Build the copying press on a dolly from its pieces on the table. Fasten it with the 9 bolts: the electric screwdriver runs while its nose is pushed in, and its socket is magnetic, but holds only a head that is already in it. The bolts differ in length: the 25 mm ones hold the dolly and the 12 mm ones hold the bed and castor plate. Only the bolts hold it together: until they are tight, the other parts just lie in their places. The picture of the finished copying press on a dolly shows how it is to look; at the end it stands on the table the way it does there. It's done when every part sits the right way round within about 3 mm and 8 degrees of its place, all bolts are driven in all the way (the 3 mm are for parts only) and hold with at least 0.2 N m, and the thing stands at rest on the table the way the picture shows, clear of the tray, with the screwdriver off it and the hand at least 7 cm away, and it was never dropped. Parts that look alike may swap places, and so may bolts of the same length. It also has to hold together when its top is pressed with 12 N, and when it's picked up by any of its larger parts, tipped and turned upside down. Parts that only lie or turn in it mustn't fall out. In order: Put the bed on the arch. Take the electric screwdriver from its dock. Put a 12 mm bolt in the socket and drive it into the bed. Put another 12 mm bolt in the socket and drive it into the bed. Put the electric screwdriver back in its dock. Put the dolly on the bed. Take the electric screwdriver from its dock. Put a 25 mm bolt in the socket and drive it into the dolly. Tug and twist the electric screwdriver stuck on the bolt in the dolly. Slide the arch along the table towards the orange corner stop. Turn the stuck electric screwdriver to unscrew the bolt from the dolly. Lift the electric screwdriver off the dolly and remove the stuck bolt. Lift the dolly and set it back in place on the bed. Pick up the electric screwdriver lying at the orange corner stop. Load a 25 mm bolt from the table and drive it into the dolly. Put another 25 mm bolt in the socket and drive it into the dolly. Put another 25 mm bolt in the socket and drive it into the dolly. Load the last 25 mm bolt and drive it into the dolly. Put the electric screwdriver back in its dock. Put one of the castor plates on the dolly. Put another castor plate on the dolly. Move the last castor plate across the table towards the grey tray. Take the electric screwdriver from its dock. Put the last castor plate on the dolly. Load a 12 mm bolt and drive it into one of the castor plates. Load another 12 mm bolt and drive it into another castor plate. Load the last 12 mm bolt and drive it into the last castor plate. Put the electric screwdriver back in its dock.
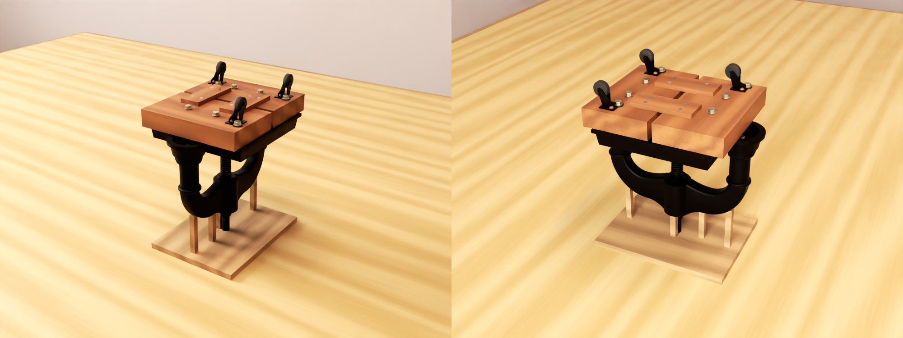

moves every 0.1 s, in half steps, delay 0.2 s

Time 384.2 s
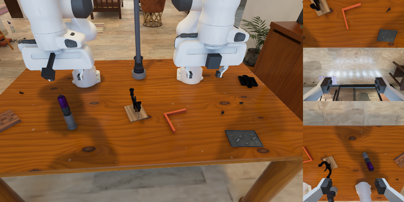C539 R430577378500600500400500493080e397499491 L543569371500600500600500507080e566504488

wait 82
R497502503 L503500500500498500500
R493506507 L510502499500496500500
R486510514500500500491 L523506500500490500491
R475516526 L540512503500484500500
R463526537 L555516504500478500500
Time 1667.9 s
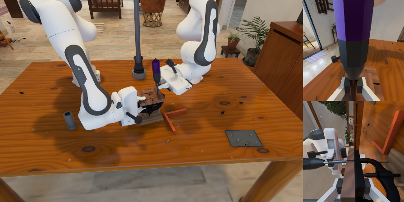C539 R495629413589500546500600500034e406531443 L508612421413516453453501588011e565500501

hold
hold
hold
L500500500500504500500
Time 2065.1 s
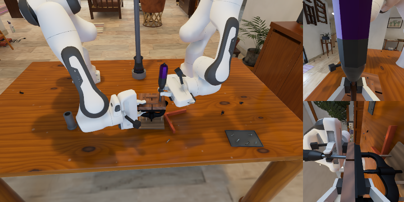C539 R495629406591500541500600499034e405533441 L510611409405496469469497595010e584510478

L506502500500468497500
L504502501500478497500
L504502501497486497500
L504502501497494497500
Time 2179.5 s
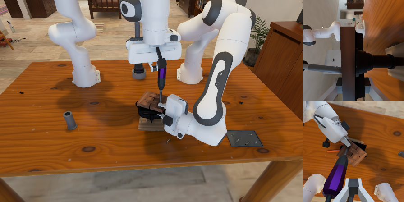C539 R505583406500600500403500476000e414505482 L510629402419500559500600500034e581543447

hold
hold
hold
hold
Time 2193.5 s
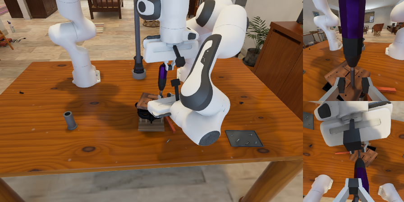C539 R519581404500600500403500476000e423511474 L515610401459513590591507540030e575545445

hold
hold
hold
hold
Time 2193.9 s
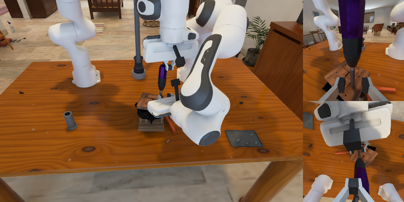C539 R519581404500600500403500476000e423511474 L515610401459513590591507540030e575545445

hold
hold
hold
hold
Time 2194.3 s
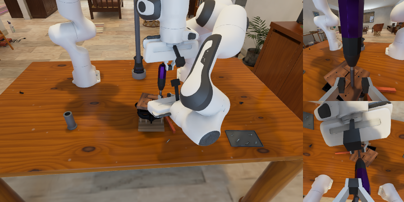C539 R519581404500600500403500476000e423511474 L515610401459513590591507540030e575545445

hold
hold
hold
hold
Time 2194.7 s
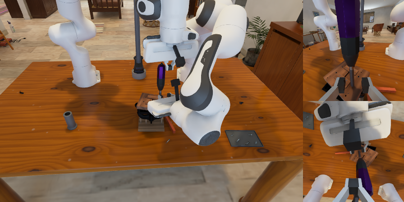C539 R519581404500600500403500476000e423511474 L515610401459513590591507540030e575545445

hold
hold
hold
hold
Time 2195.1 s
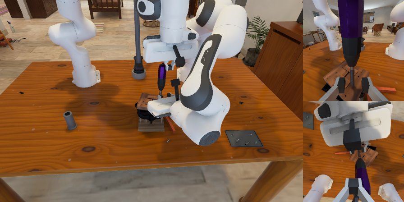C539 R519581404500600500403500476000e423511474 L515610401459513590591507540030e575545445

hold
hold
hold
hold
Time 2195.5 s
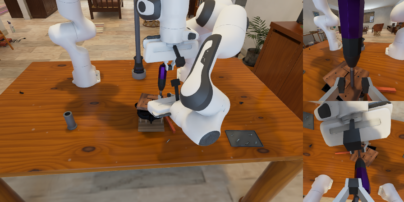C539 R519581404500600500403500476000e423511474 L515610401459513590591507540030e575545445

hold
hold
hold
hold
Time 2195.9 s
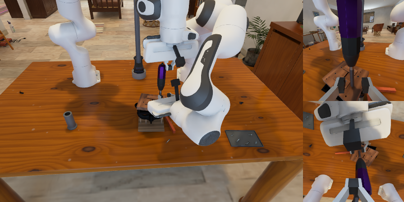C539 R519581404500600500403500476000e423511474 L515610401459513590591507540030e575545445

hold
hold
hold
hold
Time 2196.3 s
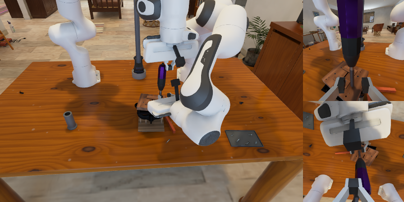C539 R519581404500600500403500476000e423511474 L515610401459513590591507540030e575545445

hold
hold
hold
hold
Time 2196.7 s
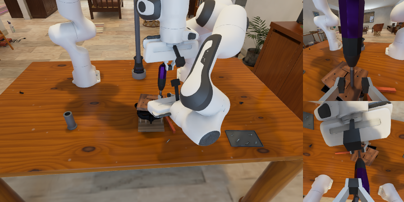C539 R519581404500600500403500476000e423511474 L515610401459513590591507540030e575545445

hold
hold
hold
hold
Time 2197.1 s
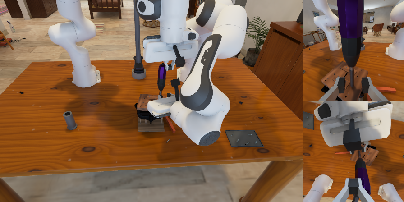C539 R519581404500600500403500476000e423511474 L515610401459513590591507540030e575545445

hold
hold
hold
hold
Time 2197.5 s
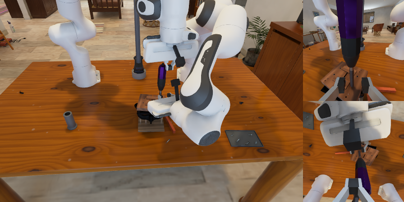C539 R519581404500600500403500476000e423511474 L515610401459513590591507540030e575545445

hold
hold
hold
hold
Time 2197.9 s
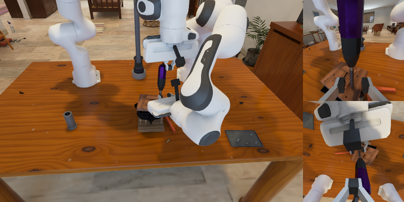C539 R519581404500600500403500476000e423511474 L515610401459513590591507540030e575545445

hold
hold
hold
hold
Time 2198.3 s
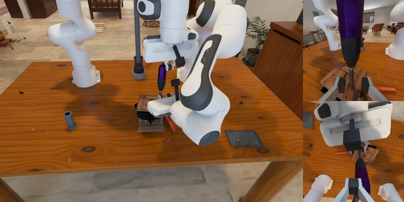C539 R519581404500600500403500476000e423511474 L515610401459513590591507540030e575545445

hold
hold
hold
hold
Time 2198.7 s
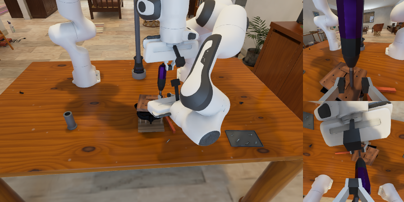C539 R519581404500600500403500476000e423511474 L515610401459513590591507540030e575545445

hold
hold
hold
hold
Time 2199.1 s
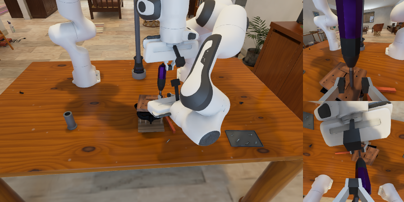C539 R519581404500600500403500476000e423511474 L515610401459513590591507540030e575545445

hold
hold
hold
hold
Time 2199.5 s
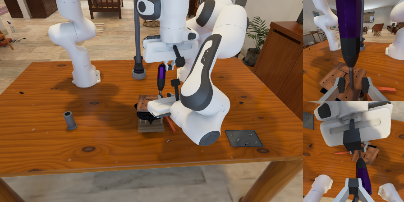C539 R519581404500600500403500476000e423511474 L515610401459513590591507540030e575545445

hold
hold
hold
hold
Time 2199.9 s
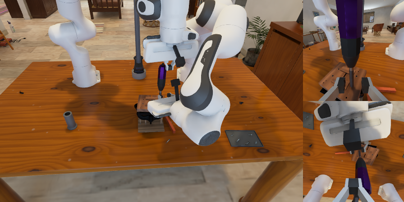C539 R519581404500600500403500476000e423511474 L515610401459513590591507540030e575545445

hold
hold
hold
hold
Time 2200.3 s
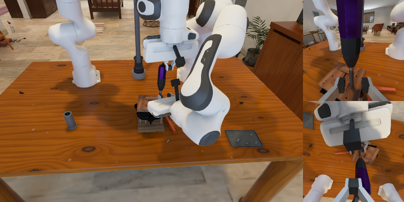C539 R519581404500600500403500476000e423511474 L515610401459513590591507540030e575545445

hold
hold
hold
hold
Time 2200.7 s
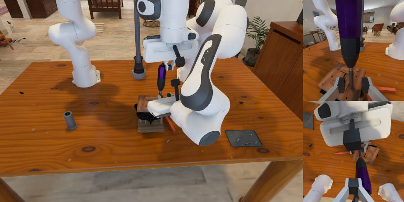C539 R519581404500600500403500476000e423511474 L515610401459513590591507540030e575545445

hold
hold
hold
hold
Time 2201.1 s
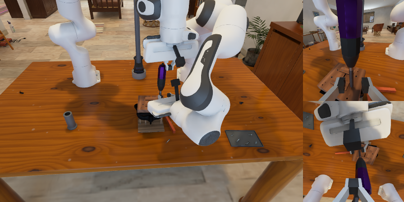C539 R519581404500600500403500476000e423511474 L515610401459513590591507540030e575545445

hold
hold
hold
hold
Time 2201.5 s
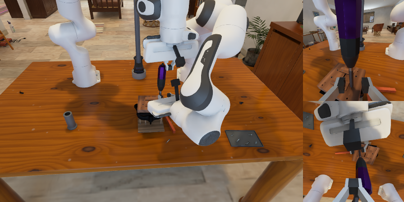C539 R519581404500600500403500476000e423511474 L515610401459513590591507540030e575545445

hold
hold
hold
hold
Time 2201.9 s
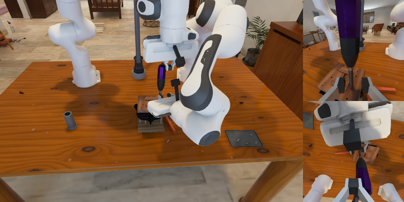C539 R519581404500600500403500476000e423511474 L515610401459513590591507540030e575545445

hold
hold
hold
hold
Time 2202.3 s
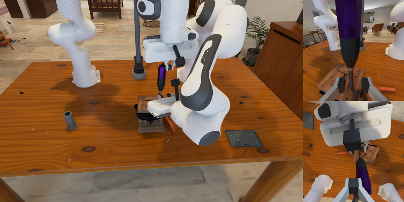C539 R519581404500600500403500476000e423511474 L515610401459513590591507540030e575545445

hold
hold
hold
hold
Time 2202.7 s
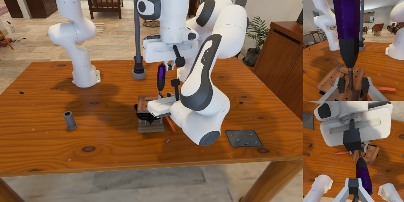C539 R519581404500600500403500476000e423511474 L515610401459513590591507540030e575545445

hold
hold
hold
hold
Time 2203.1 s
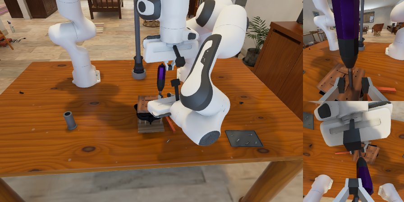C539 R519581404500600500403500476000e423511474 L515610401459513590591507540030e575545445

hold
hold
hold
hold
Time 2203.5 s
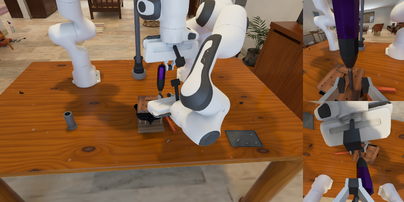C539 R519581404500600500403500476000e423511474 L515610401459513590591507540030e575545445

hold
hold
hold
hold
